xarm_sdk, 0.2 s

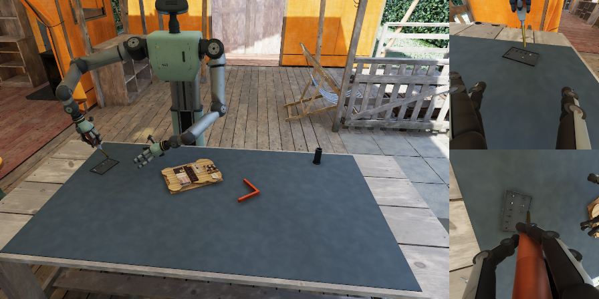R 444 -433 171, -4 29 -96, 3 96 29, 27, tips 0 -14 143, 23 -4 145, 0 31 146, -23 -1 145. L 420 -178 88, 0 -91 -42, -100 0 0, 126, tips 0 76 145, 23 -102 130, 0 -74 147, -23 -102 129. Base. Camera 1810 429 987, -85 -7 -52, -8 100 0
right.set_servo_cartesian([444.2, -432.6, 170.6, 163.2, -2.8, 179.1])
right.set_gripper_position(185)
right.move_thumb(0.0, -14.2, 143.5)
right.move_index(23.0, -4.4, 145.3)
right.move_middle(0.0, 30.9, 146.2)
right.move_ring(-23.0, -0.8, 145.4)
left.set_servo_cartesian([419.7, -177.6, 88.4, 179.9, -65.3, -89.9])
left.set_gripper_position(850)
left.move_thumb(0.0, 76.2, 145.3)
left.move_index(23.0, -101.8, 129.9)
left.move_middle(0.0, -73.9, 146.8)
left.move_ring(-23.0, -102.5, 129.0)
base.move(0.0, 0.0, 0.0)

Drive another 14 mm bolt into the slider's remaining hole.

right.set_servo_cartesian([441.4, -423.9, 172.7, 169.7, -2.0, 168.6])
right.set_gripper_position(81)
right.move_thumb(0.0, 6.3, 133.2)
right.move_index(23.0, -4.9, 145.0)
right.move_middle(0.0, -2.4, 133.9)
right.move_ring(-23.0, -2.0, 145.0)
left.set_servo_cartesian([419.6, -177.4, 88.5, 180.0, -65.3, -89.9])
left.move_thumb(0.0, 76.1, 145.4)
left.move_index(23.0, -103.3, 128.3)
left.move_middle(0.0, -73.8, 146.8)
base.move(0.1, 0.1, 0.0)
